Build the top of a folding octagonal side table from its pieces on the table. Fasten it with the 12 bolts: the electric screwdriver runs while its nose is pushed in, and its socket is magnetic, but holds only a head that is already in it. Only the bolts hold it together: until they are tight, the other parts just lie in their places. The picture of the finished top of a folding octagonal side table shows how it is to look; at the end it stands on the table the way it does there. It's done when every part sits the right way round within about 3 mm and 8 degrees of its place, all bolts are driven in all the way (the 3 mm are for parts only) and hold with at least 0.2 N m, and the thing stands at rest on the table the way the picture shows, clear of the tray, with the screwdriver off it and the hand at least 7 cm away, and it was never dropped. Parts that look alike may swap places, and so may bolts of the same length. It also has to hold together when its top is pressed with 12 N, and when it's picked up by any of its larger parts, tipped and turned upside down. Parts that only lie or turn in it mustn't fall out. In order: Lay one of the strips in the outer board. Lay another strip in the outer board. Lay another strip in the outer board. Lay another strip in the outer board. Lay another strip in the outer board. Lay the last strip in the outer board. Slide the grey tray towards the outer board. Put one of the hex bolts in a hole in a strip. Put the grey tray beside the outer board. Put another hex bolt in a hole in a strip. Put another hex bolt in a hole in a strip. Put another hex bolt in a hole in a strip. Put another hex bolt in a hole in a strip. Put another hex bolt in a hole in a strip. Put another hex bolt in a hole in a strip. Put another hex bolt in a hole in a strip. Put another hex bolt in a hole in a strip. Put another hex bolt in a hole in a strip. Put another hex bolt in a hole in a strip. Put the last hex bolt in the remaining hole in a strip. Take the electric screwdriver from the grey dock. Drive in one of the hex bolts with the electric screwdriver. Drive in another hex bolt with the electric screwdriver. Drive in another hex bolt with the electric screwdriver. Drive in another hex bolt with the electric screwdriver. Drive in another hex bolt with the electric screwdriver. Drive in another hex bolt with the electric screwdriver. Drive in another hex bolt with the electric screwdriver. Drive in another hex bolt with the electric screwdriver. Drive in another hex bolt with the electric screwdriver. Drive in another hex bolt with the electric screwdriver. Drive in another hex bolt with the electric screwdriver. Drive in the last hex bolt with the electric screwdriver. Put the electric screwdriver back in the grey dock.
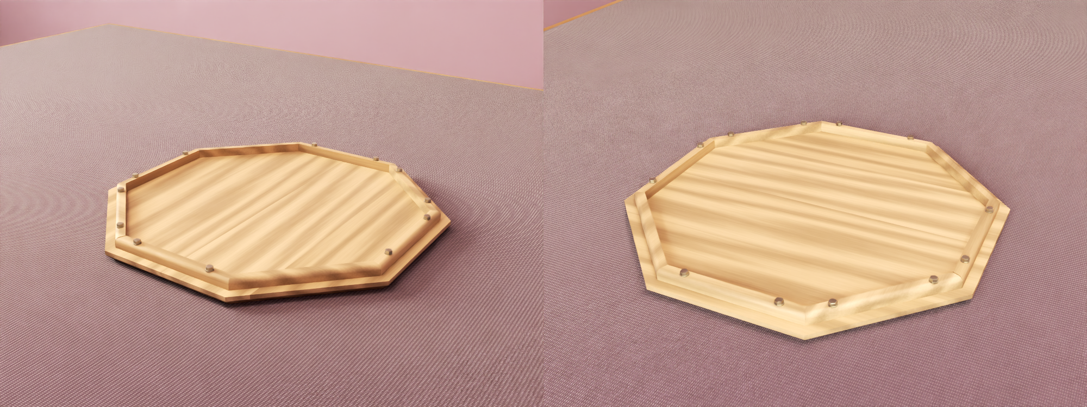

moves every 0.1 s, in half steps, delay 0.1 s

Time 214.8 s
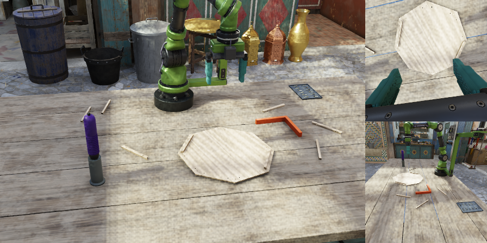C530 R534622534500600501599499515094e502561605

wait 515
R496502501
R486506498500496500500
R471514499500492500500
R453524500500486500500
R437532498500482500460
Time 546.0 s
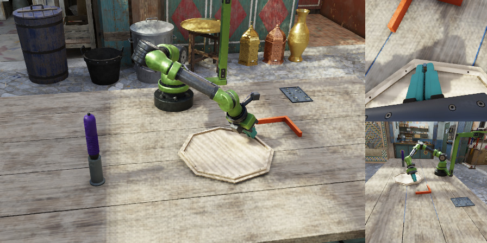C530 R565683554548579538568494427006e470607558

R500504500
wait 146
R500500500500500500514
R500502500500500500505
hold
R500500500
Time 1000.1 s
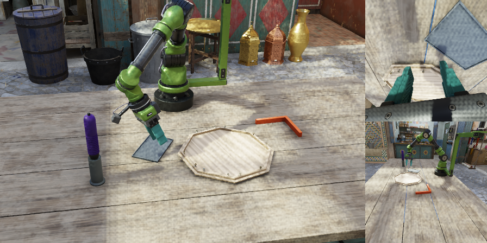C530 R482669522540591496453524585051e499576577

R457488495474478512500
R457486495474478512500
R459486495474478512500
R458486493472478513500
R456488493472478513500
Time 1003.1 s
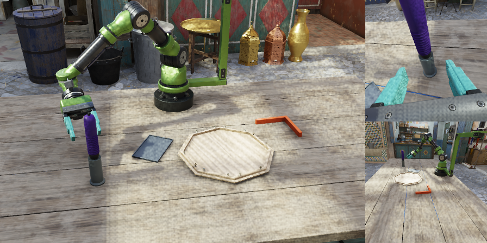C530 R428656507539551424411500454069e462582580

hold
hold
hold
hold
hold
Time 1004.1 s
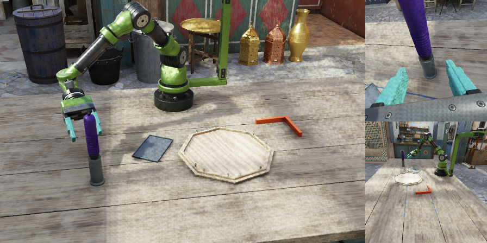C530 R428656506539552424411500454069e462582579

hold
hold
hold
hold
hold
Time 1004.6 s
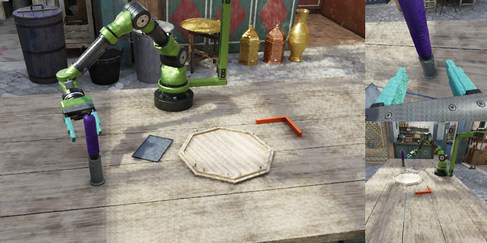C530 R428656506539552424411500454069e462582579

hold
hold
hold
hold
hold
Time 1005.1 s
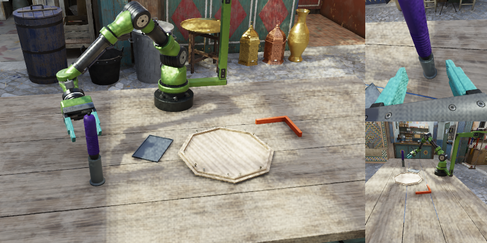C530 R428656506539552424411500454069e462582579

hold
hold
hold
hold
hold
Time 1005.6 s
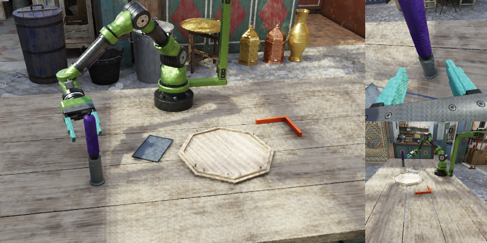C530 R428656506539552424411500454069e462582579

hold
hold
hold
hold
hold
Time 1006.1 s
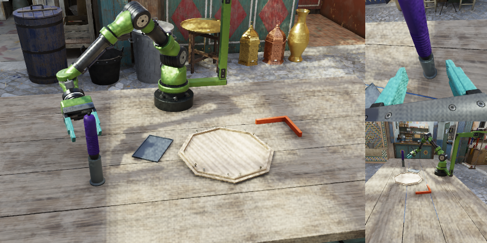C530 R428656506539552424411500454069e462582579

hold
hold
R503500495
R508500485
R515500471
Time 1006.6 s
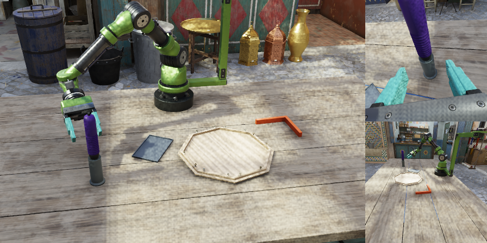C530 R428656506539552424411500455069e462582579

R522498462
R521498458
R518500463
R517502471
R513502480
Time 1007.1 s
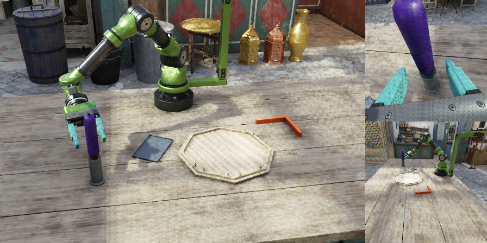C530 R434656496539552424411500454069e465583576

R508500485
R506498489
R505500493
hold
hold
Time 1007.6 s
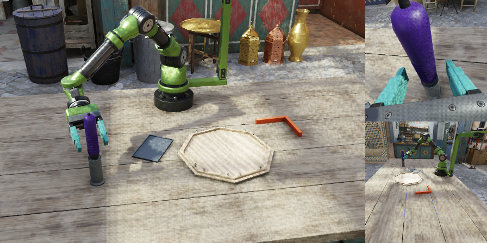C530 R436656493539552424411500454069e466584574

R498498500500500500460
R498498500500500500460
R500500500500500500460
hold
R500500500500500500460
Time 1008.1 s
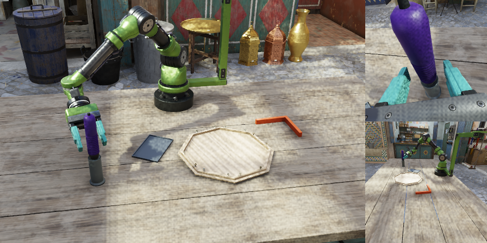C530 R435656492539551424411500454054e466584574

R500500500500500500460
R500500500500500500467
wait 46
R500498500
R500490502
R500474502
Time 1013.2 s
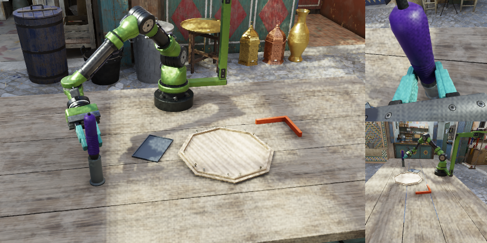C530 R435656492539551424411500455033e466584574

R498452502
R498434500
R500422500
R502420498
R500424498
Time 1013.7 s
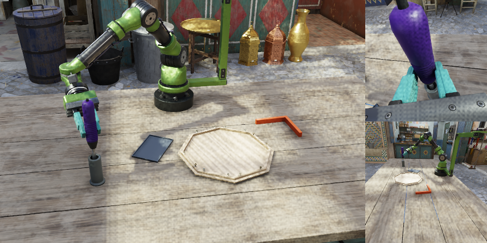C530 R435643493539552424411500455033e468579579

R502430500
R507448503498496500500
R518468509496492501500
R536486520494486499500
R556496533489478498500
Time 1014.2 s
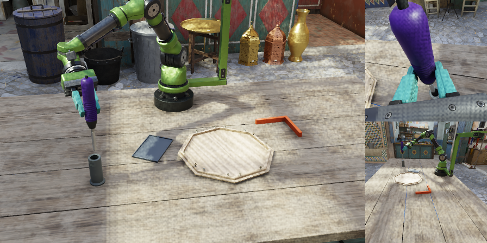C530 R437628494541551424412499452033e471574584

R572504545488472498500
R582508555488466500500
R591514560488462500500e517484517
R593520560486462498500
R591524558486462498500
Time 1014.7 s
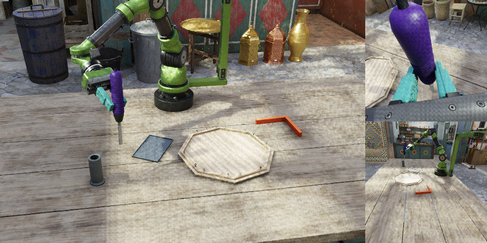C530 R457629506560543433428494431033e474569590

R589526558486462498500
R586532557488462498500
R582538553488464500500
R577540550488466500500
R574540544488468498500
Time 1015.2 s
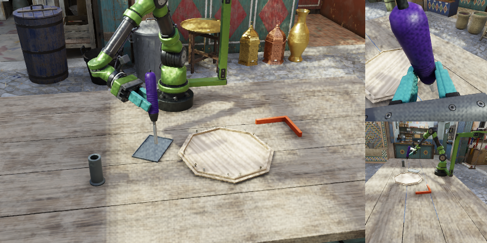C530 R481637521580536452455483412033e477568591

R559534537492474499500
R543528529494482499500
R528524520496488499500
R516522510498492498500
R509518505
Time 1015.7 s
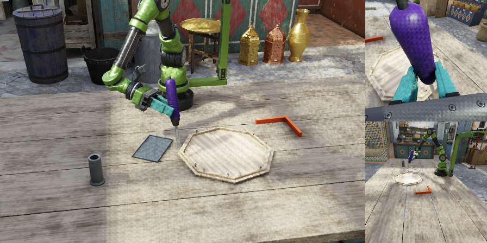C530 R495647530589532468474476406033e478570587

R504514501500498500500
R502510500
R500506500
R500502500
hold
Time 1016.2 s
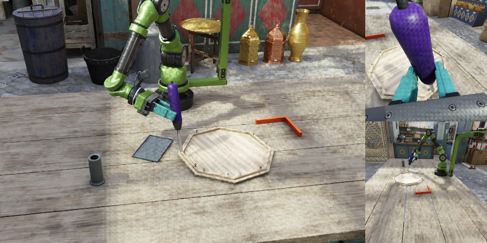C530 R496651531590532470477476406033e478572584

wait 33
R500500502
R505500507
R510500513
R510500513
R508500509
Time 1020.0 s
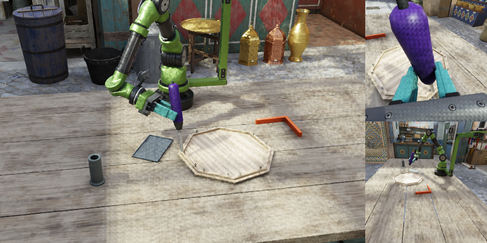C530 R498651532590532469476476406033e478571585

R503502504
R500504502
hold
R500502500
R500502498
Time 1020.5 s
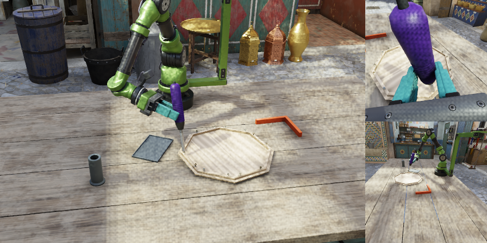C530 R498652533590532470477476406033e479571585

R502502498
R502500498
R503500493502500502500
R508498485511500506500
R511496478520500511500
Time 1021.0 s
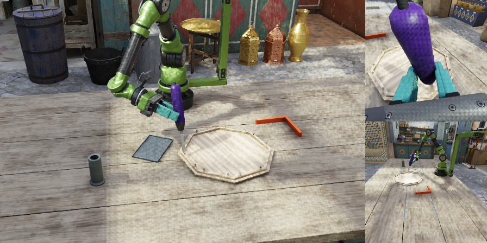C530 R499652533590533470477477406033e479571585

R512498474524502512500
R512500474524502512500
R512500474524502512500
R511500478522500513500
R506502487513500508500
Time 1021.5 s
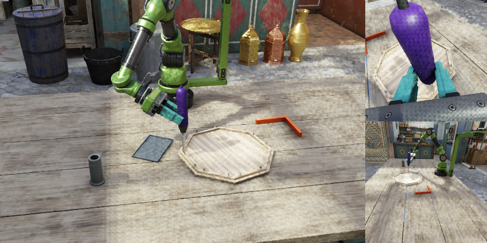C530 R502651526585547478478495403033e484570585

hold
hold
R500502502
hold
hold
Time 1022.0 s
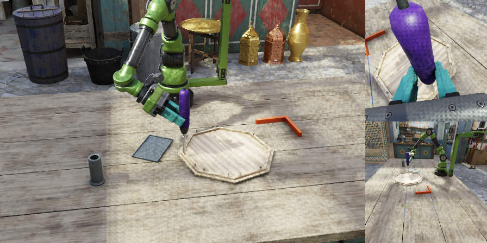C530 R503651524584551481478500402033e485570585

hold
hold
hold
hold
hold
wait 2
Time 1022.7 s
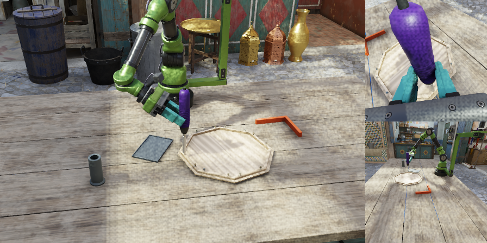C530 R503651524584551481478500402033e485570585

hold
hold
hold
hold
hold
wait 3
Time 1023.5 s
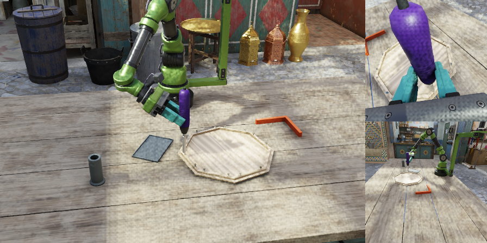C530 R503651524584551481478500402033e485570585

hold
hold
hold
hold
hold
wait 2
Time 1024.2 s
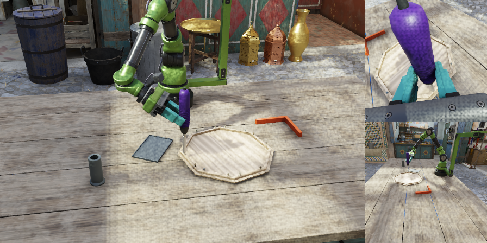C530 R503651524584551481478500402033e485570585

R499502504500500500500
R497498509495500497500
R496496511491496495500
R496494511489492498500
R494494513489484498500
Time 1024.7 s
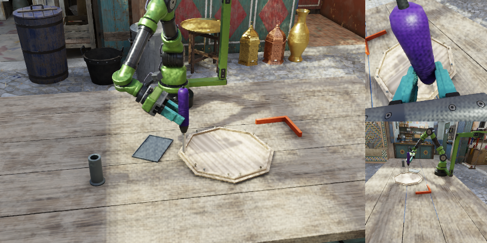C530 R502651526585549480480496402033e484570585

R494498515487476496500
R492500515483472497500
R491500518483470497500
R491500518483470497500
R491502518483470497500
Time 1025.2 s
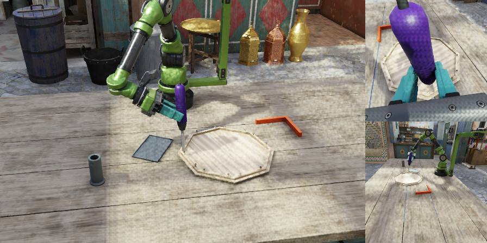C530 R500650530589545495503482402033e481572582

R492502513485474496500
R492504512488478498500
R493502509490484500500
R495500505494490499500
R496500503498494498500
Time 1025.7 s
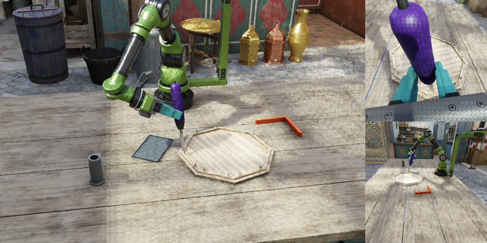C530 R498651534589544508523470407033e479575579

R500502500
R502504500
hold
R500502500
R500502498
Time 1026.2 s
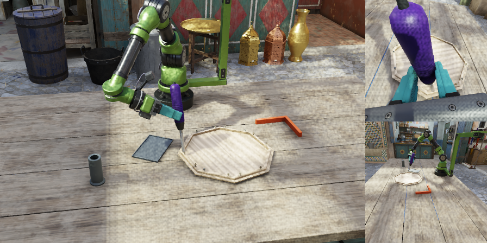C530 R498652534589544509524470408033e479576578

R501502496
R501500496
R505500491507500505500
R509496482516500510500
R512494476522500513500
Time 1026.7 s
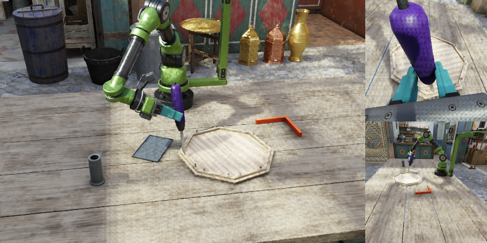C530 R499652532589545511525473407033e479577577

R512494474524502512500
R512498474524502512500
R512500474524500512500
R511502480520500511500
hold
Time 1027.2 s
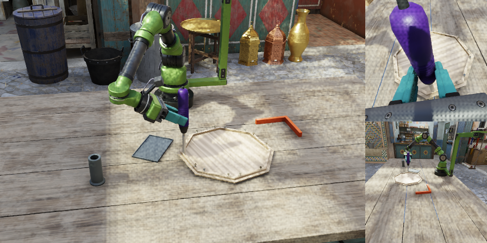C530 R503651525583551522527498404033e481580573

hold
hold
hold
hold
hold
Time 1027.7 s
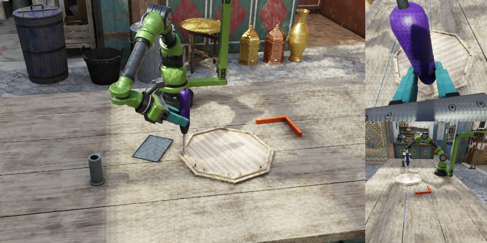C530 R503651524583551522526500403033e481581573

hold
hold
hold
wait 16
R498500502
R497498505498500498500
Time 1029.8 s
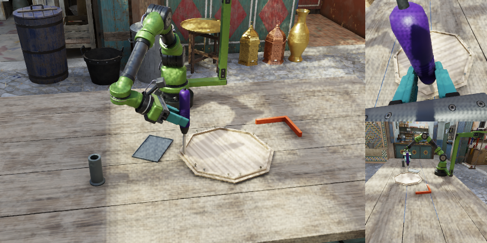C530 R503651524583551522526500403033e481581573

R495496509493500497500
R494496513489496496500
R494494515487492494500
R493496517485486494500
R491498520481482493500
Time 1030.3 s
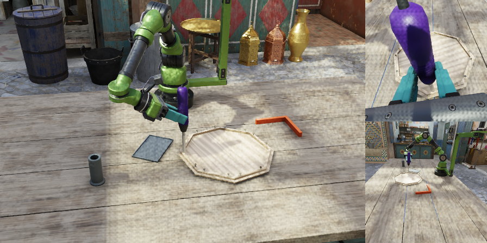C530 R502650527584550521530491405033e481579574

R489500522481480493500
R489502520481480493500
R491502518483482495500
R490502514487486496500
R493502509491490497500
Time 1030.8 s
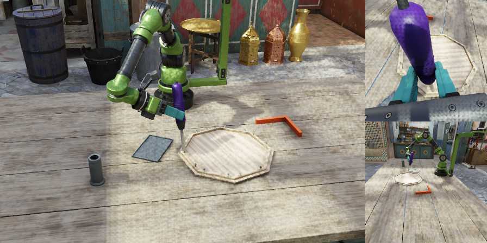C530 R499651533582550527545473415033e480579575

R497502505495494497500
R498502502498496498500
R500502500
R500502500
R500502500
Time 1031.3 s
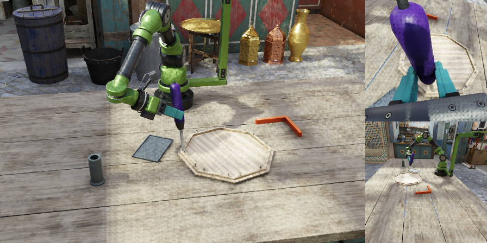C530 R498652534581551529548469418033e480579575

R500502498
R501500496
R501500496
R503500493502502502500
R508498487509502507500
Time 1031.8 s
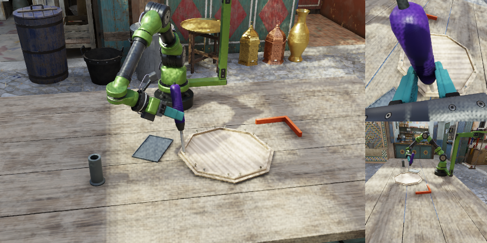C530 R499652533581550529548469418033e480580574

R511496480520500509500
R512496476524500512500
R512498474524500512500
R512500474524500512500
R511500478522502513500
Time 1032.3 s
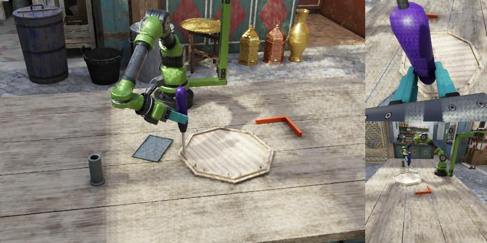C530 R502651527577551539550490414033e480584570

R506502487513502508500
hold
hold
hold
hold
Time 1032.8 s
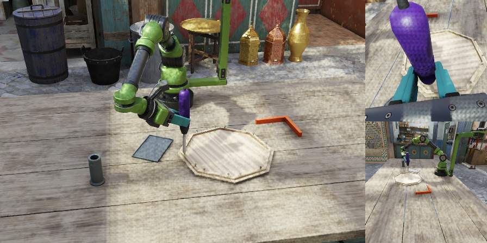C530 R503651525575551543550500413033e479588567

hold
R500502500
R500504500
R500506500
R500506500
